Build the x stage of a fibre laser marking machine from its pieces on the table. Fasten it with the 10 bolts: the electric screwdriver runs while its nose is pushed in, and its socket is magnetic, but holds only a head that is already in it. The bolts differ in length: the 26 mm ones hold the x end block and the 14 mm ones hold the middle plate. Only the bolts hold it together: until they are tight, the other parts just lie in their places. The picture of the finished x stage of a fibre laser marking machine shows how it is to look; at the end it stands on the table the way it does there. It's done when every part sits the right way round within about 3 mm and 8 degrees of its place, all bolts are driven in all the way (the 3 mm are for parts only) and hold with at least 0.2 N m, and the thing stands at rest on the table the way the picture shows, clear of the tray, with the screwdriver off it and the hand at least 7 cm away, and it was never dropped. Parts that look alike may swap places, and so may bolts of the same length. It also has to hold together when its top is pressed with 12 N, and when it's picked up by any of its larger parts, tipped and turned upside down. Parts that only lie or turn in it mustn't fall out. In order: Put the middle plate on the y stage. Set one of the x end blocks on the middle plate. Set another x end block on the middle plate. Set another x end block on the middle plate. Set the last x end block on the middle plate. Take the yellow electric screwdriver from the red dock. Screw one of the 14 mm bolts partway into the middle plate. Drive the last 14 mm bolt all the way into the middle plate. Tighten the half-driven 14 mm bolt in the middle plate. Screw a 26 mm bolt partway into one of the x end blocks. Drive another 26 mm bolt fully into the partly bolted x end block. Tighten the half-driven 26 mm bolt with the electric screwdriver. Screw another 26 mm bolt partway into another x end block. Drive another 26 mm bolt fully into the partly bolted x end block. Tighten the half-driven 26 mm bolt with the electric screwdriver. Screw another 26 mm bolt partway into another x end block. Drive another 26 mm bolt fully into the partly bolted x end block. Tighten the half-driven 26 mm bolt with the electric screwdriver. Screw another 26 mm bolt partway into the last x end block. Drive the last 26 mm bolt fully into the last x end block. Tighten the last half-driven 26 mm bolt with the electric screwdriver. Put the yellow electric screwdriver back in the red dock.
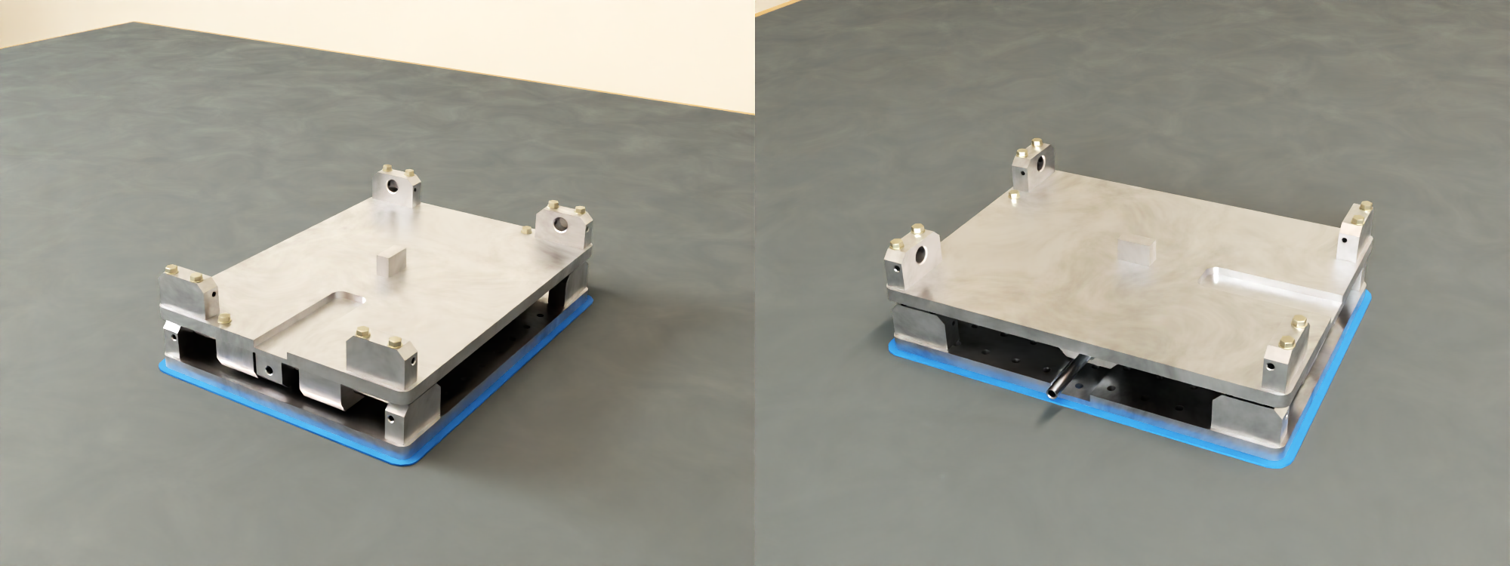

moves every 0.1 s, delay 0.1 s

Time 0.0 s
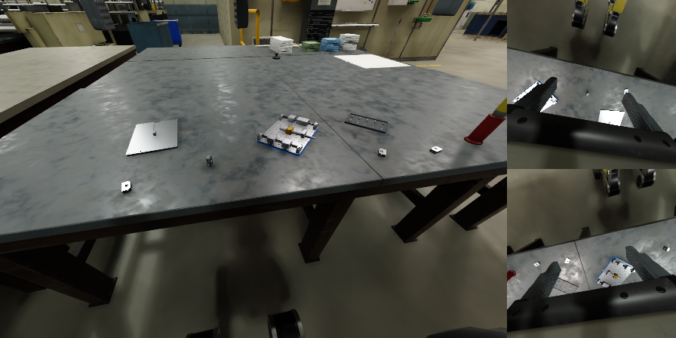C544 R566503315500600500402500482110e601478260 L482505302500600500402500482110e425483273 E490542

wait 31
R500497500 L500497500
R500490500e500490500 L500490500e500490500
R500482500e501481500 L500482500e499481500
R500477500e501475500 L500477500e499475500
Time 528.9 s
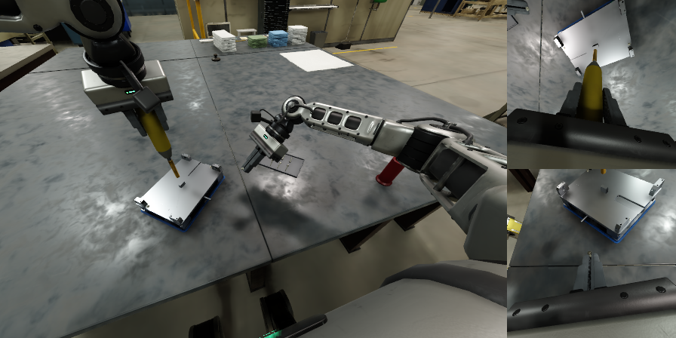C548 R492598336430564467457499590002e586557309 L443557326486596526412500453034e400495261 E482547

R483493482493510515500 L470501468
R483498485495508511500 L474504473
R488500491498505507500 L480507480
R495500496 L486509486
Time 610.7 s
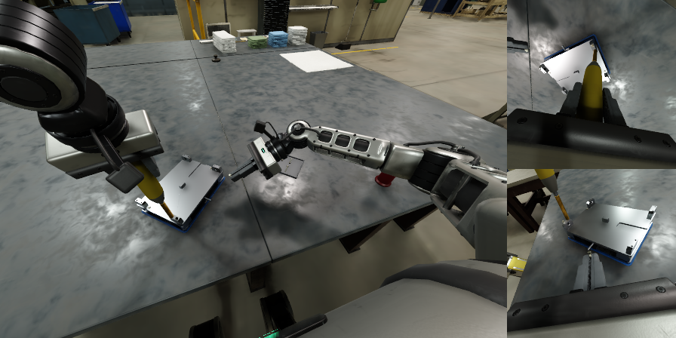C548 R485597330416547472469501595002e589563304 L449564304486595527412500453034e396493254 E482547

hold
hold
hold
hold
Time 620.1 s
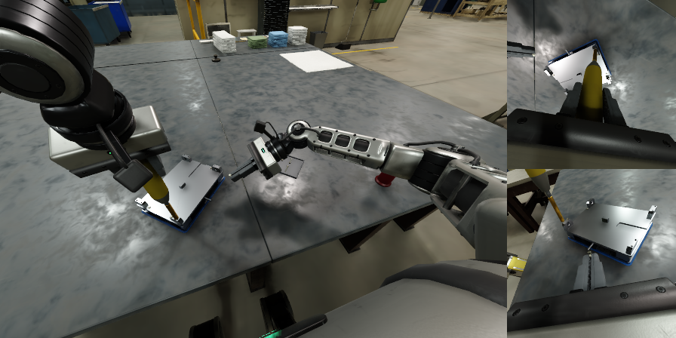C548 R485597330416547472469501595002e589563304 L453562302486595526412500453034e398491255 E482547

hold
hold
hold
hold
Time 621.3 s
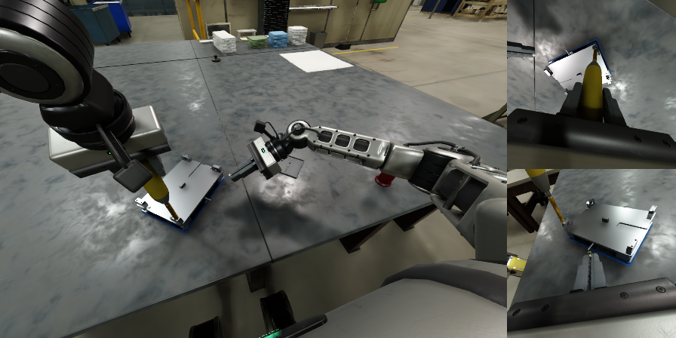C548 R485597330416547472469501595002e589563304 L453562302486595526412500453034e398491255 E482547

L500505500
hold
L500503500
hold
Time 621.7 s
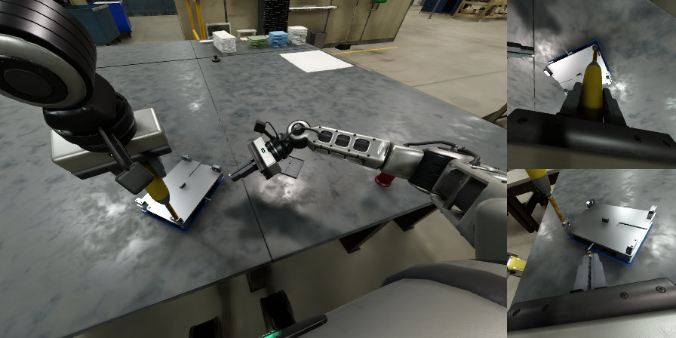C548 R485597330416547472469501595002e589563304 L453563302486595526412500453034e398492256 E482547

hold
L500501500
L500499500
hold
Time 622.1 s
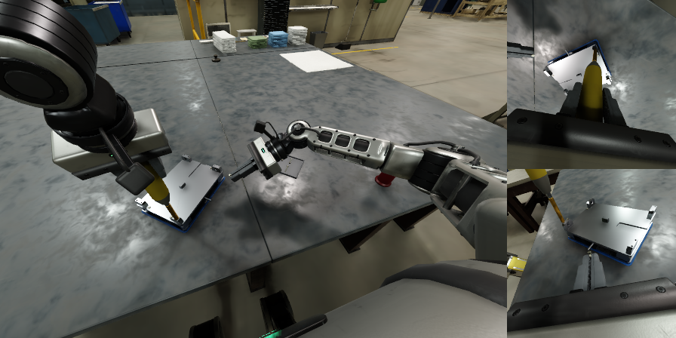C548 R485597330416547472469501595002e589563304 L453563302486595526412500453034e398492256 E482547

hold
hold
hold
hold
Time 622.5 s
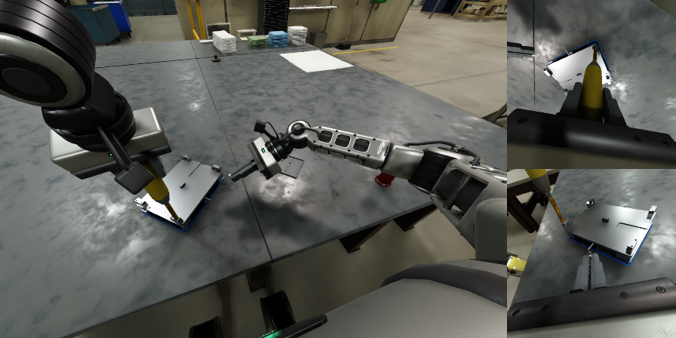C548 R485597330416547472469501595002e589563304 L453563302486595526412500453034e398492256 E482547

hold
hold
hold
hold
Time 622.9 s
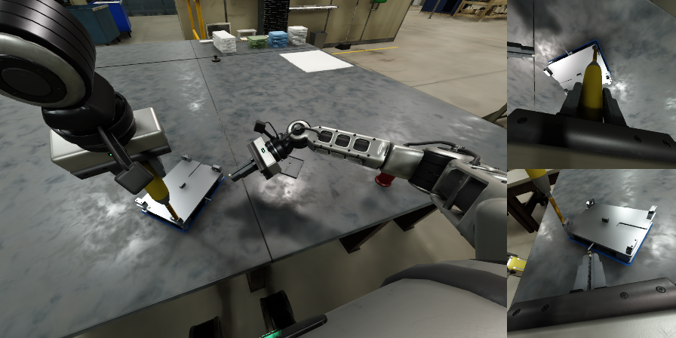C548 R485597330416547472469501595002e589563304 L453563302486595527412500453034e398492256 E482547

hold
hold
hold
hold
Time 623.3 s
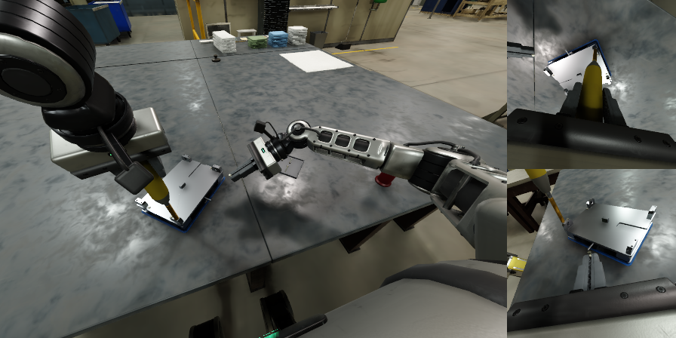C548 R485597330416547472469501595002e589563304 L453563302486595527412500453034e398492256 E482547

hold
hold
hold
L500501500
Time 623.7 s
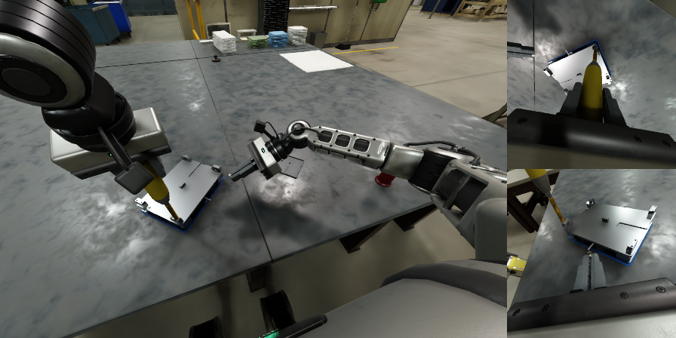C548 R485597330416547472469501595002e589563304 L453563302486595527412500453034e398492256 E482547

L500503500
L500504500
L500504500
L500504500
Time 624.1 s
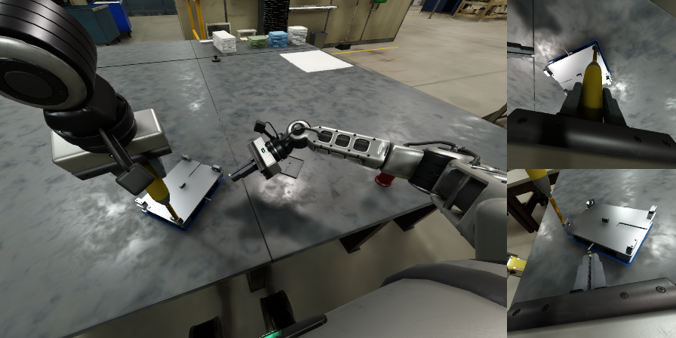C548 R485597330416547472469501595002e589563304 L453563302486595527412500453034e398492256 E482547

hold
hold
hold
hold
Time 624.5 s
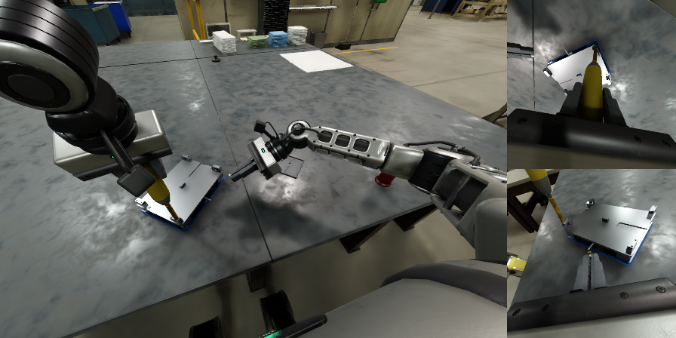C548 R485597330416547472469501595002e589563304 L453564302486595527412500453034e398492256 E482547

hold
L500503500
hold
L500504500
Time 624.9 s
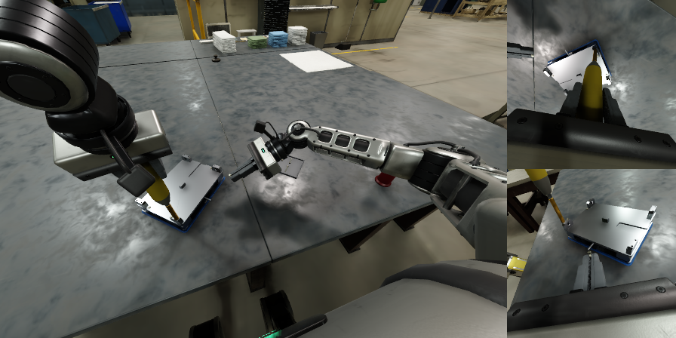C548 R485597330416547472469501595002e589563304 L453564302486595527412500453034e398492256 E482547

hold
hold
hold
hold
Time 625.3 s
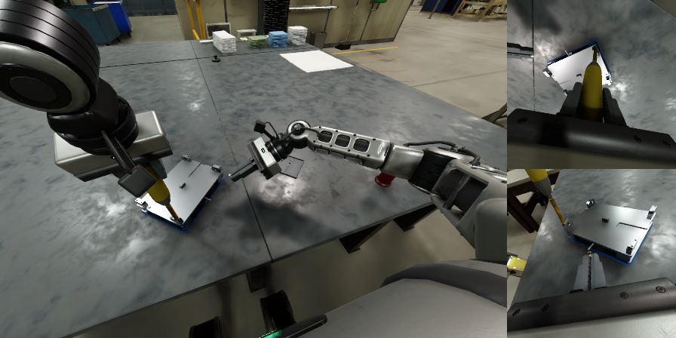C548 R485597330416547472469501595002e589563304 L453564302486595527412500453034e398492256 E482547

hold
hold
hold
L500503501
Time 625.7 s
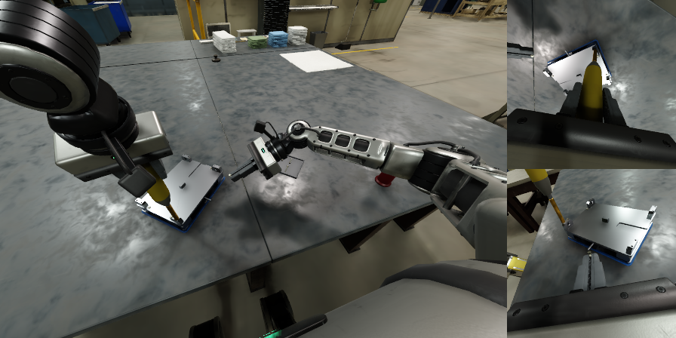C548 R485597330416547472469501595002e589563304 L453564302486595527412500453034e398492256 E482547

Le501499500
L499503500
hold
hold
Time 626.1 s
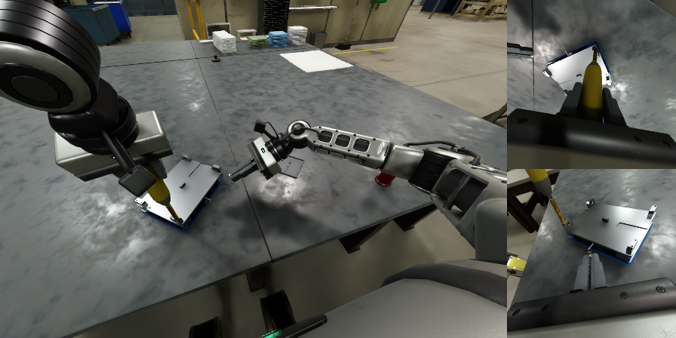C548 R485597330416547472469501595002e589563304 L453564302486595526412500453034e398492256 E482547

L500504500
hold
hold
hold
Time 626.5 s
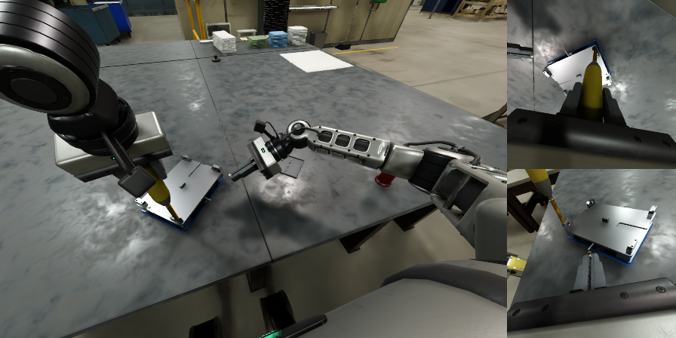C548 R485597330416547472469501595002e589563304 L453564302486595527412500453034e398492256 E482547

hold
hold
L500504500
hold
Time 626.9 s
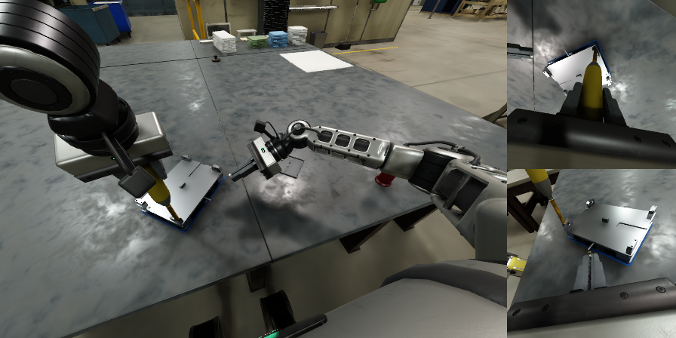C548 R485597330416547472469501595002e589563304 L453564302486595527412500453034e398492256 E482547

hold
hold
hold
hold
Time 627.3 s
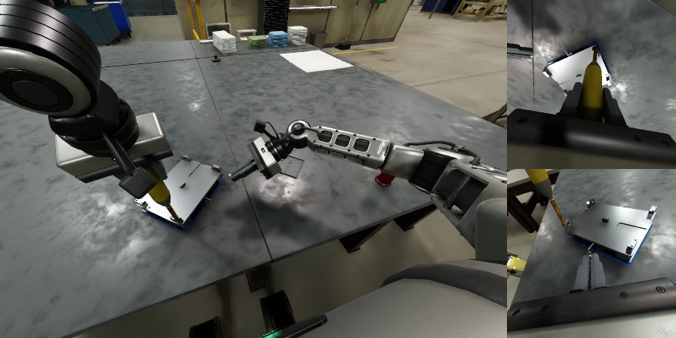C548 R485597330416547472469501595002e589563304 L453564302486595527412500452034e399492256 E482547

hold
hold
hold
hold
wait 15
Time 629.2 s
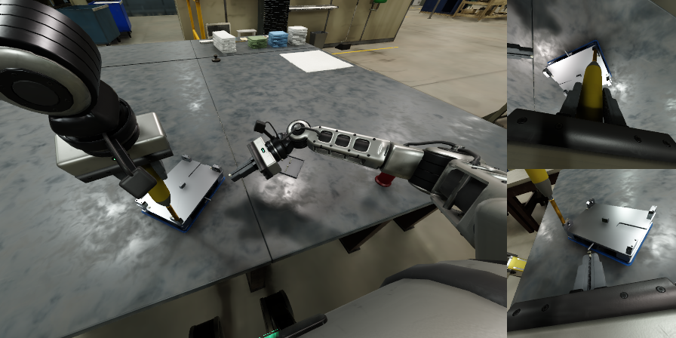C548 R485597330416547472469501595002e589563304 L453565302486595527412500453034e399492256 E482547

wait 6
L500501500
L500498500
L499494500
L500491500
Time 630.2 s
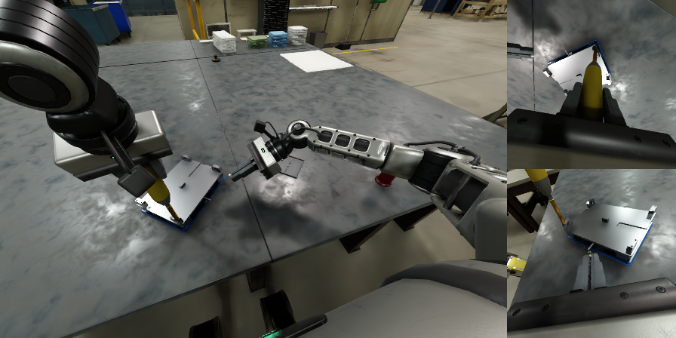C548 R485597330416547472469501595002e590563304 L453564302486595527412500453034e398491255 E482547

L502485503500500498500
L504482507502500497500
L507484514503499494500
L511487520504500490500
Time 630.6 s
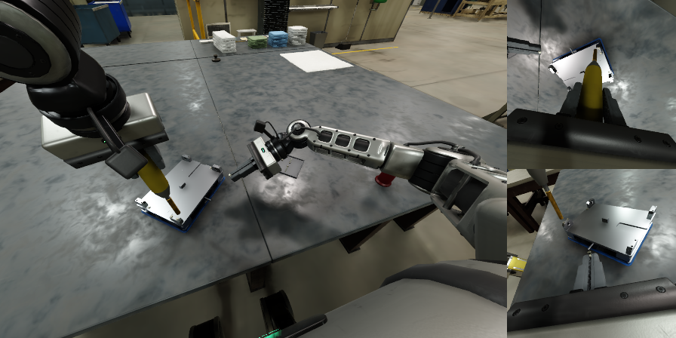C548 R485597330416547472469501595002e590563304 L454557305491596528412506452034e398491254 E482547

L514490524504500487500
L515492527505500486500e496508504
L516493528505500485500
L516495528505500486500
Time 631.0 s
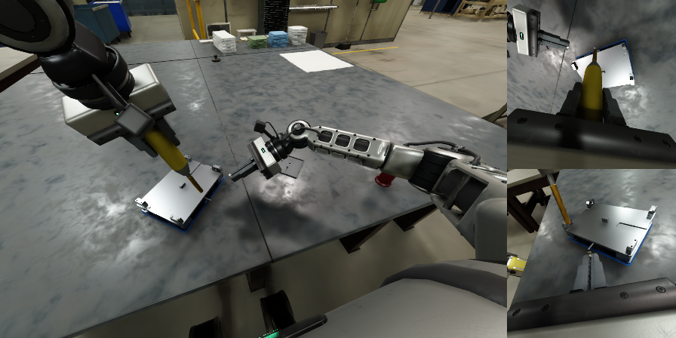C548 R485597330416547472469501595002e589563304 L461554316511593534416527454034e396495256 E482547

L515498524505500488500
L513501519504500490500
L508502511503500494500
L503500504
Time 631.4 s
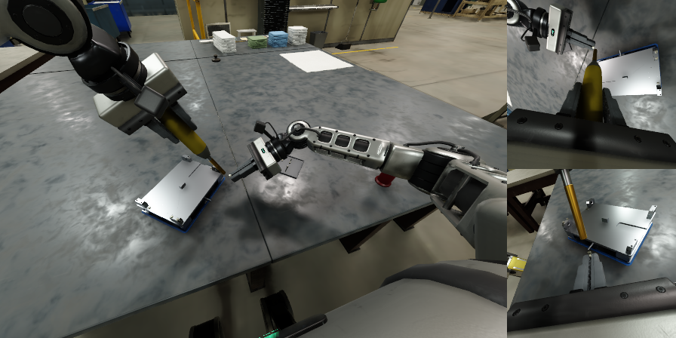C548 R485597330416547472469501595002e590563304 L466555325524589539421541455034e396500259 E482547

L501499500
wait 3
L500499499500500499500
hold
L500499500
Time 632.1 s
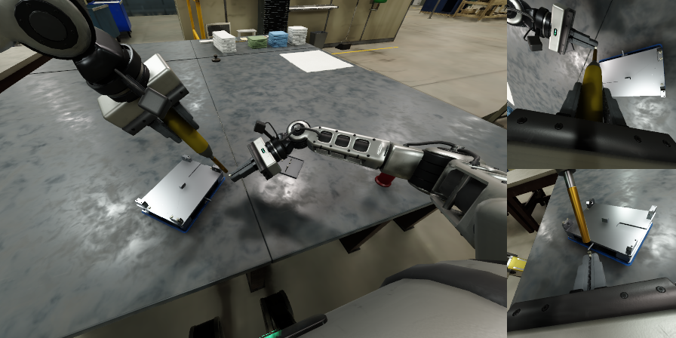C548 R485597330416547472469501595002e589563304 L466555325525589539421542455034e395500259 E482547

hold
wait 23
R500500500500500501507
R499498500
R498495500500500500500
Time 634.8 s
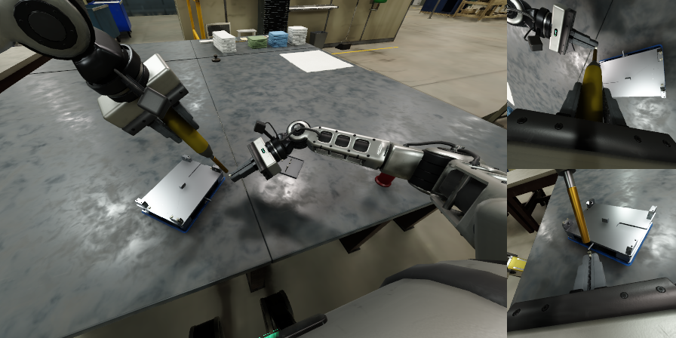C548 R485597330416547472469501595002e589563304 L466555325525589539421542455034e396500260 E482547

R497492499
R497493499
R498494499
R498494499
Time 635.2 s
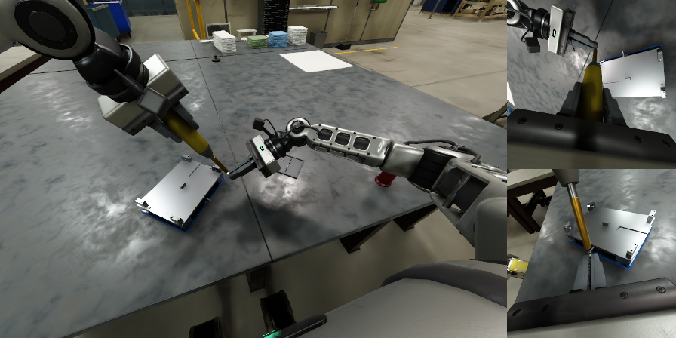C548 R484594330416547472469501595002e589562305 L466555325525589539421542455034e396500260 E482547

R499495499
R499496499
R498495499
R497493499
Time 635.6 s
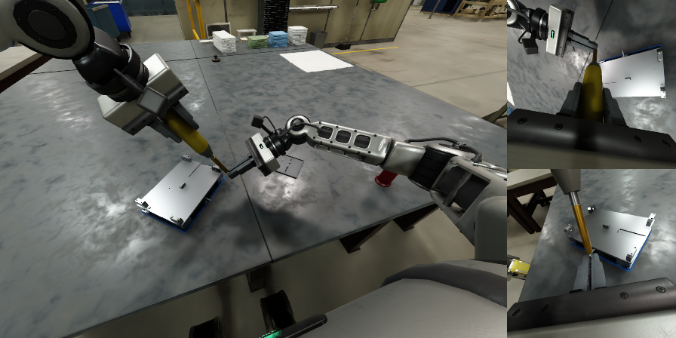C548 R483593330416547472469501595002e589562305 L466554325525589539421542455034e395500259 E482547

R496492499
R496492498
R496493498500500501507
R497495499
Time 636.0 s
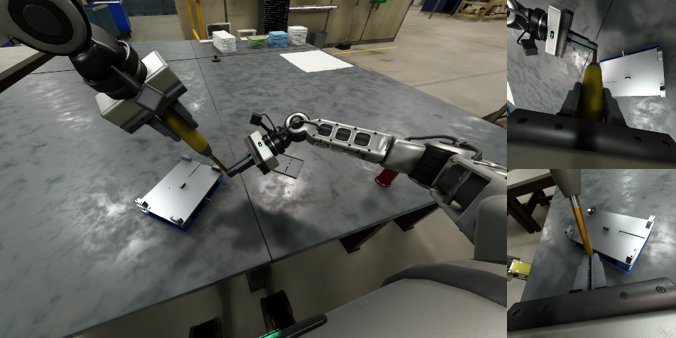C548 R482591329417548472469501595002e589561306 L466554325525589539421542455034e395500259 E482547

R497495499
R497495499500500502507
R499498499500500502507
R501503500
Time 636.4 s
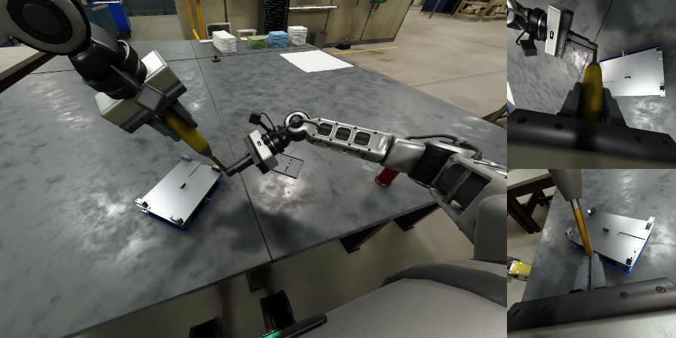C548 R482591329416548473470500595002e589561306 L466554325525589539421542455034e395500259 E482547

R501503500
hold
hold
hold
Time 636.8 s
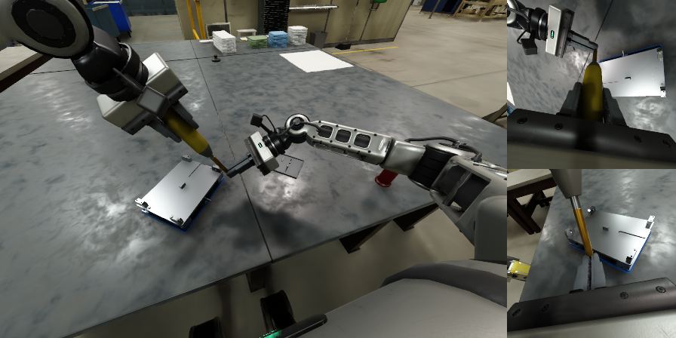C548 R483592329416547473469500595002e589562305 L466554325525589539421542455034e395500259 E482547

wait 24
R500500500500500500515
R500500500500500500511
R500501499500499500497
R501502500
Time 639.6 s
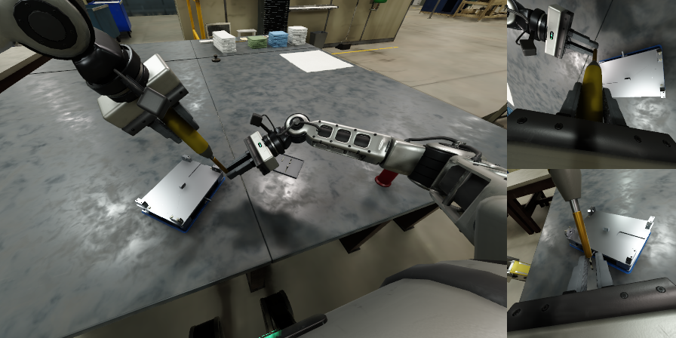C548 R482592329416547473469500595013e589562305 L467555325525589539421542455034e396500260 E482547

R502503500 L498498499500500501500
R506501502 L482497496498500505500
R511499504 L464496492497500510500e492494485
R513498504 L454496489496500512500
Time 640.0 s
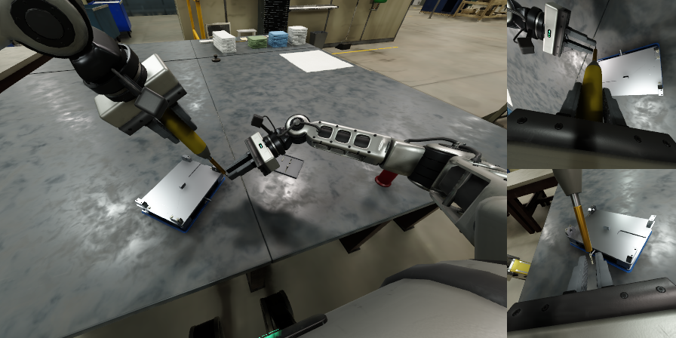C548 R484592330416547472468500595014e590561305 L461554324520591537419537455034e394499256 E482547

R514498505500500499503 L453496488496500513500
R515503515505495493500 L454496489496500513500e491495483
R518510526512489487494 L456497489496500513500
R520513531515485483500 L458498490496500512500
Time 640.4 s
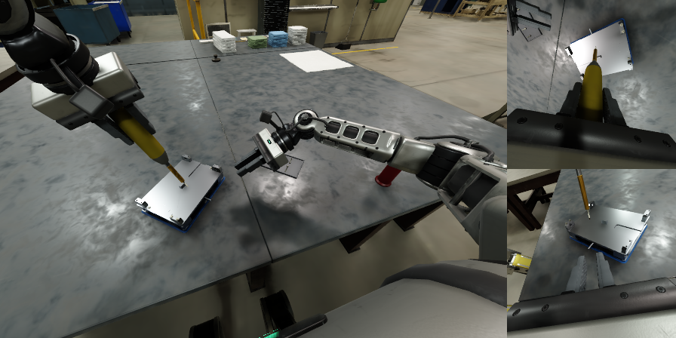C548 R491593335421554471463497593017e589558307 L441553319502595532413517453034e389498249 E482547

R521513533515485482500 L461499491496500511500
R521512533515485482500 L470501493498500509500
R522512533516485482500 L481505495499500506500
R522511534516486482500 L492505498499500503500
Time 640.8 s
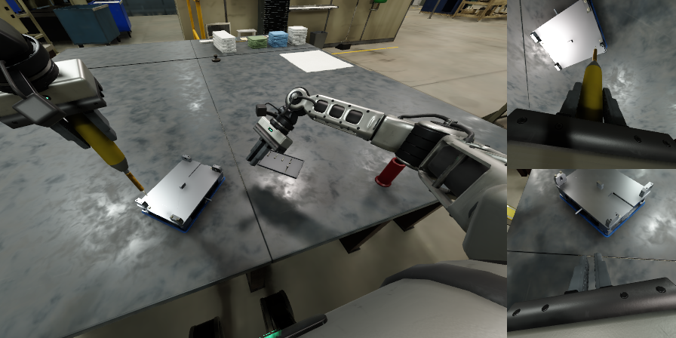C548 R500598349446579471441490580011e579552315 L426554315488595527412502453034e386499245 E482547

R522511535516486482503 L498502499
R521511535515485482500
R520510534515486483495
R520510533515487484500
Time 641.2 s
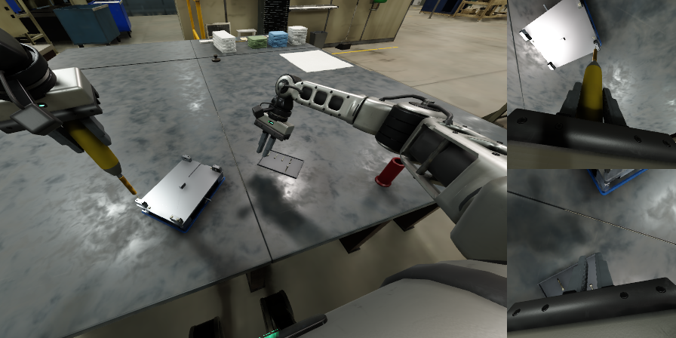C548 R509603364475595482423492563014e568547319 L425555315486595526412500453034e386499245 E482547

R519511531514487485500
R514513525511490487500
R510514518508493491500
R506510509505496495500
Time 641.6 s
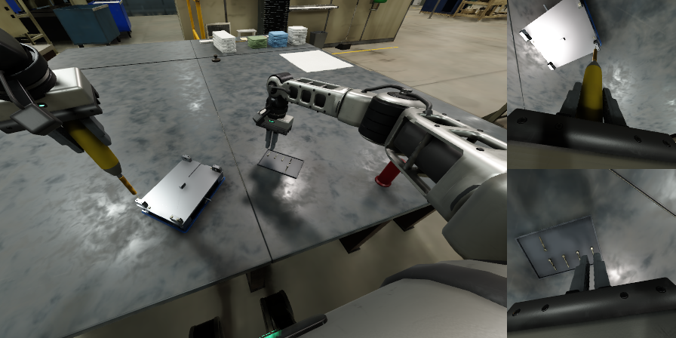C548 R517608376497600497412499548009e561545321 L425555315486595527412500453034e386499245 E482547

R502504503
hold
hold
hold
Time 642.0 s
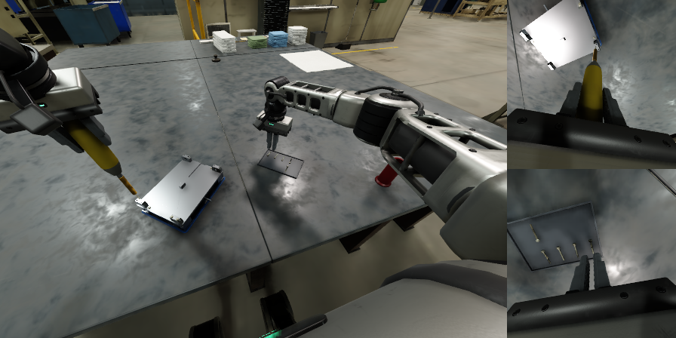C548 R518610378500600500411500546009e561545321 L425555315486595527412500453034e386499245 E482547

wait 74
L501499499
L501501497e501497498
L502503496
L501503497
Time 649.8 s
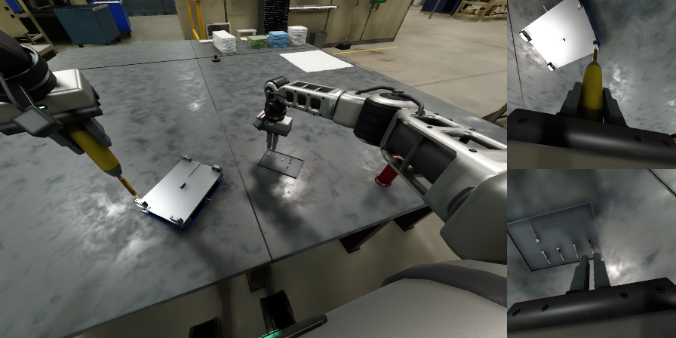C548 R518610378500600500411500546009e561545321 L425556314486595527412500453034e386498244 E482547

L500502499
L500502500
L501502500
L500502500
